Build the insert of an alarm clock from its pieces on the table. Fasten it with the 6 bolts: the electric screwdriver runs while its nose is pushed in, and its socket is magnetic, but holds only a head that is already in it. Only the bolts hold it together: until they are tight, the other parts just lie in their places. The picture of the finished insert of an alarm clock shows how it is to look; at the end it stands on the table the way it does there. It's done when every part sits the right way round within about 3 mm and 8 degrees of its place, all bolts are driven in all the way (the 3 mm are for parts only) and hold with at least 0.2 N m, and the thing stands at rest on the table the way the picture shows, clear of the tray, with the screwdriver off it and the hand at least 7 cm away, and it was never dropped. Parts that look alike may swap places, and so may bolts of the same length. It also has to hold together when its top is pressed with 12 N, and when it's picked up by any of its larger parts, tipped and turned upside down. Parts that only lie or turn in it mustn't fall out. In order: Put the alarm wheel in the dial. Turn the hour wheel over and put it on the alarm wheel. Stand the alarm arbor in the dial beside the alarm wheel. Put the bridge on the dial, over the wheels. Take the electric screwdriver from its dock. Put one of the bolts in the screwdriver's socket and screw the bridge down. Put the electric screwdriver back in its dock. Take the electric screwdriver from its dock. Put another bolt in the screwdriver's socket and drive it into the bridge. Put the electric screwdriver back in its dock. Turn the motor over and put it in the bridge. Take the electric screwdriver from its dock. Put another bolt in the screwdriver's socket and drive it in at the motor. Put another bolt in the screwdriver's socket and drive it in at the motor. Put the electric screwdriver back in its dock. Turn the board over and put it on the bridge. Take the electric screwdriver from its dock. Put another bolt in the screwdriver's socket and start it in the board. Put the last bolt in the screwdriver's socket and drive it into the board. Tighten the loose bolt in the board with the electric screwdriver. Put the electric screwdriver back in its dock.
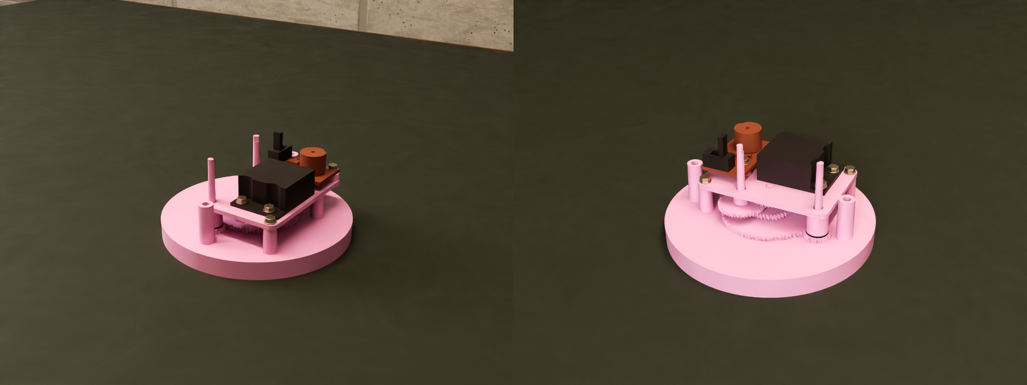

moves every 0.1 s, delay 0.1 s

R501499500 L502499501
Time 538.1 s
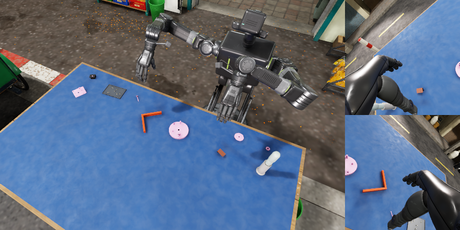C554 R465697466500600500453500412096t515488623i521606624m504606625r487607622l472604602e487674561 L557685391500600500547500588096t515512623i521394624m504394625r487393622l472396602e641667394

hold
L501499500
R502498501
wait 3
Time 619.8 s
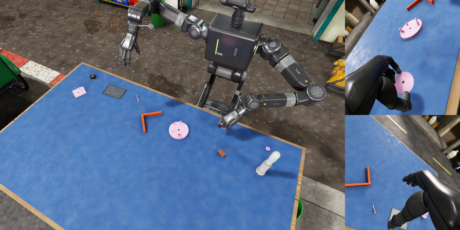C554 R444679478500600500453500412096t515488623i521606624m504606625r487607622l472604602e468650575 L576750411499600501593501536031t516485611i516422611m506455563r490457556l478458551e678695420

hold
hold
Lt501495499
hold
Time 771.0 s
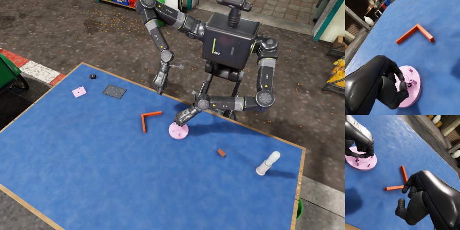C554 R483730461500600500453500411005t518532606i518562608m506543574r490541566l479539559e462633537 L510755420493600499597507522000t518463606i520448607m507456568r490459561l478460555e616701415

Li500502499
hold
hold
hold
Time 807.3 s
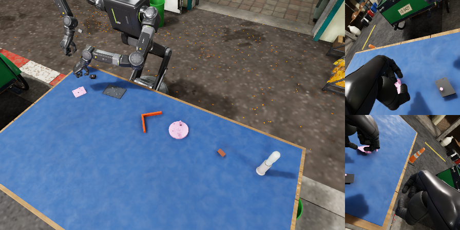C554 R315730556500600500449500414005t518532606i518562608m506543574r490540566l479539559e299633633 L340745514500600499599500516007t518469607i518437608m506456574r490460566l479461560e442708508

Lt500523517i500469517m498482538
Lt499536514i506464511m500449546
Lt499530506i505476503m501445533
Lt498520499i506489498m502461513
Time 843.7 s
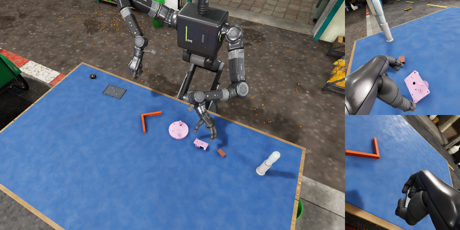C554 R442730496500600500451500413005t518532606i518562608m506543574r490540566l479539559e423633572 L542749394482590461419509558090t515506624i524400625m506401625r490459566l479461559e601726460

L502499502497517493500
L501498502497517493500
L501498501497517492500
L501498500496517492500
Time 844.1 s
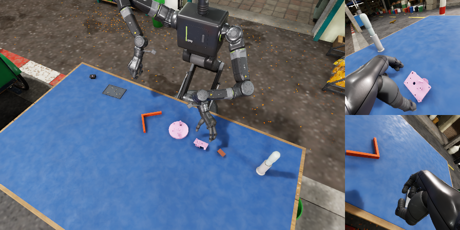C554 R442730496500600500451500413005t518532606i518562608m506543574r490540566l479539559e423633572 L542748395482590461438520576090t515506624i524400625m506401625r490459566l479461559e609724460

L501498501496517493500e522490500
L501498501496517493500
L501498501497517493500
L501498501497518493500
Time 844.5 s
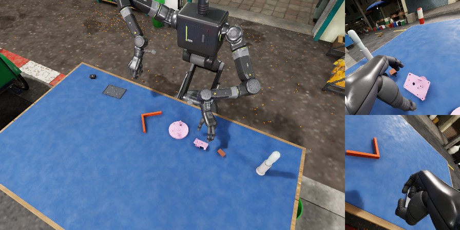C554 R442730496500600500451500413005t518532606i518562608m506543574r490540566l479539559e423633572 L542748395483590460461531587090t515506624i524400625m506401625r490459566l479461559e617720460

L501498501497518493500
L501497500496517493500
L501498500496517493500
L501498501497517493500
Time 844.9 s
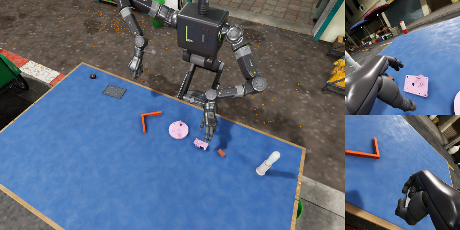C554 R442730496500600500451500413005t518532606i518562608m506543574r490540566l479539559e423633572 L542747395483590460488538592090t515506624i524400625m506401625r490459566l479461559e625716461

L501499501497517493500
L501499501497517493500
L501499501497517493500e516485500
L501498501496517493500
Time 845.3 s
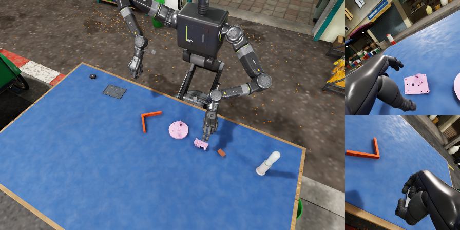C554 R442730496500600500451500413005t518532606i518562608m506543574r490540566l479539559e423633572 L543748395483590461515542590090t515506624i524400625m506401625r490459566l479461559e632711461

L500498501496517493500
L500498501497517493500
L501498500497517493500
L502499500497518493500
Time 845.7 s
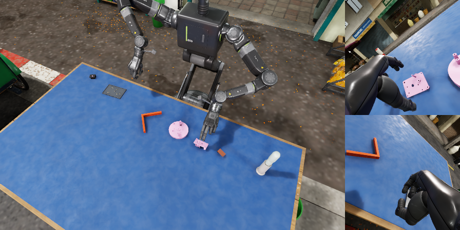C554 R442730496500600500451500413005t518532606i518562608m506543574r490540566l479539559e423633572 L543747396483590461541543580090t515506624i524400625m506401625r490459566l479461559e637705461

L501499500497518493500
L500499501496517493500
L500499500496517493500
L500500501497517493500
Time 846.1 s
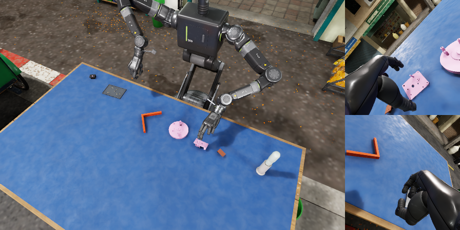C554 R442730496500600500451500413005t518532606i518562608m506543574r490540566l479539559e423633572 L543748396482590460564541565090t515506624i524400625m506401625r490459566l479461559e639700460

L501499501497517493500
L501499501497517493500
L500499501496517493500
L500499501496517493500
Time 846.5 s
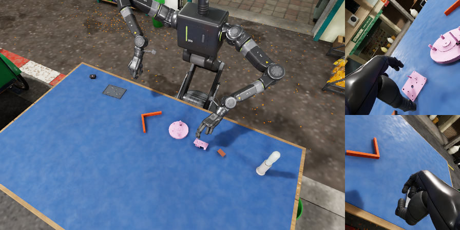C554 R442730496500600500451500413005t518532606i518562608m506543574r490540566l479539559e423633572 L543748396482590460582536544090t515506624i524400625m506401625r490459566l479461559e640692458

L499499501496518493500e493467488
L499499501497517493500
L500499501498514494500e488466488
L502499500498510495500
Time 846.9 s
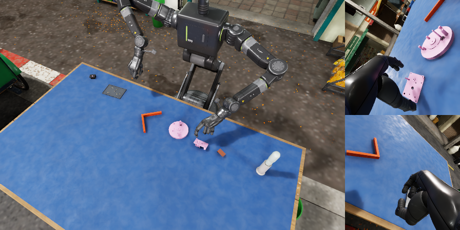C554 R442730496500600500451500413005t518532606i518562608m506543574r490540566l479539559e423633572 L543748396481590460593529521090t515506624i524400625m506401625r490459566l479461559e636678453

L502499500498508495500e493485495
L501499500498509495500e496495497
L500500501498513495500
L499500501497516494500
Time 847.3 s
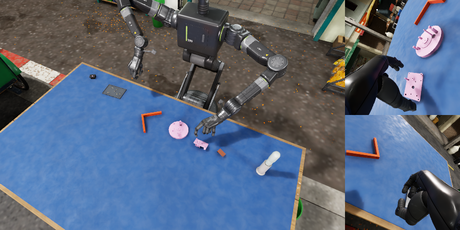C554 R442730496500600500451500413005t518532606i518562608m506543574r490540566l479539559e423633572 L543748395482590460597523507090t515506624i524400625m506401625r490459566l479461559e635677452

L501499501496517493500
L500498501496518493500
L500499501496518493500
L500500501496517493500e490501495
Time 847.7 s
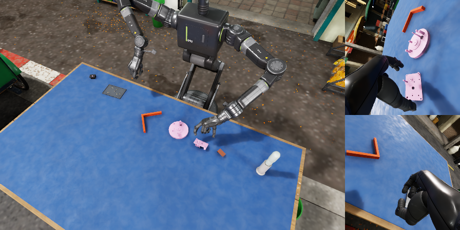C554 R442730496500600500451500413005t518532606i518562608m506543574r490540566l479539559e423633572 L544748395480590460597513482090t515506624i524400625m506401625r490459566l479461559e633682452

L500500501496517493500
L500500500497516493500
L499506498497513494500
L498510495498509495500
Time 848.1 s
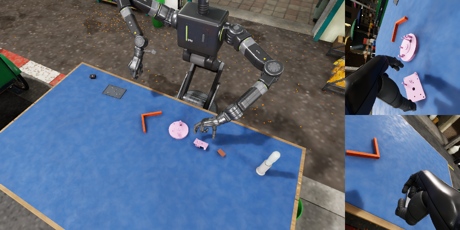C554 R442730496500600500451500413005t518532606i518562608m506543574r490540566l479539559e423633572 L544749395480589460591502459090t515506624i524400625m506401625r490459566l479461559e628683450

L498513495499505497500
L498512495
L499507497
hold
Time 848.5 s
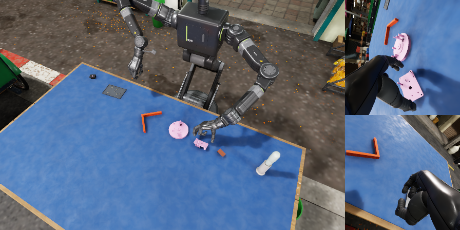C554 R442730495500600500451500413005t518532606i518562608m506543574r490540566l479539559e423633572 L543754393480590460588499453090t515506624i524400625m506401625r490459566l479461559e624686448

hold
hold
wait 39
L500500500
L499505498500500501500
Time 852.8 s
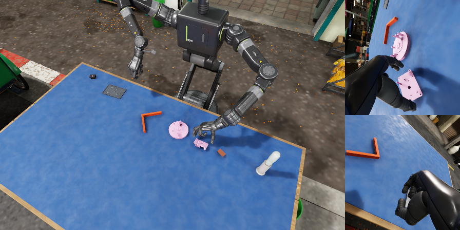C554 R442730496500600500451500413005t518532606i518562608m506543574r490540566l479539559e423633572 L542755392480589460588499453090t515506624i524400625m506401625r490459566l479461559e624686448

L497511496
L497513496
L497510497
L498509497
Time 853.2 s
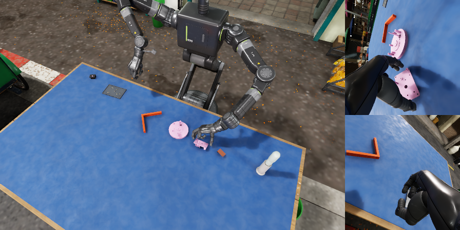C554 R442730495500600500451500413005t518532606i518562608m506543574r490540566l479539559e423633572 L541759391479589460588499453090t515506624i524400625m506401625r490459566l479461559e621689447

L498508497
L499505498
hold
hold
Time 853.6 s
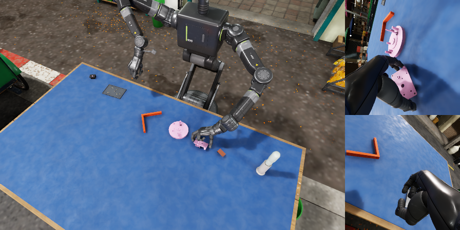C554 R442730496500600500451500413005t518532606i518562608m506543574r490540566l479539559e423633572 L541762389479589460588499453090t515506624i523400625m506401625r490459566l479461559e619691447

Lt500496500i500504500m500503500
Lt500494500i500507500m500506500
hold
Lt500495500i500507500m500506500
Li500504500m500502500
Lt500493501i500505501m500503500r500500498l500500498
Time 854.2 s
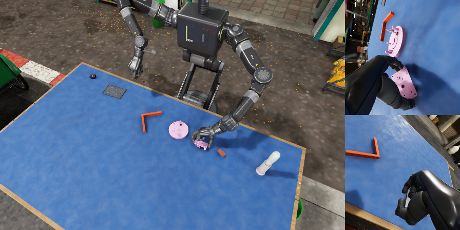C554 R442730496500600500451500413005t518532606i518562608m506543574r490540566l479539559e423633572 L541762390479589460588500453078t515500624i523407625m506407625r490459566l479461559e619691447

Lr500500497
Lt500493501i501505501m500504500l500500497
Lr500500497
L501496501t500494500r500500497l500500498e501495499
L501492501r500500497l500499498
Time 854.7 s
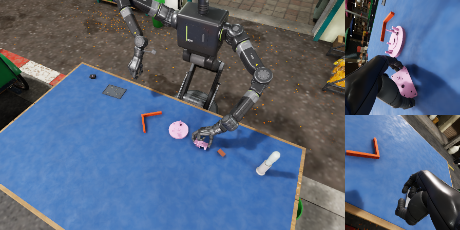C554 R442730496500600500451500413005t518532606i518562608m506543574r490540566l479539559e423633572 L541762390479589460588500453076t515498625i524408625m506407625r490459562l479461556e619691447

L501488501l500499498
L500484501r500499498
L500476501i499504500
L499470500l500500499
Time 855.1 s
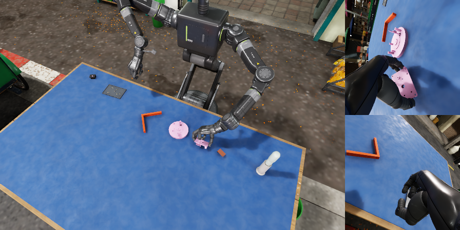C554 R442730496500600500451500413005t518532606i518562608m506543574r490540566l479539559e423633572 L541757390479589460588499453076t515499624i524408625m506408625r490459560l479460554e621687447

L499472500
L500478501e503489499
L500488501500501501500
hold
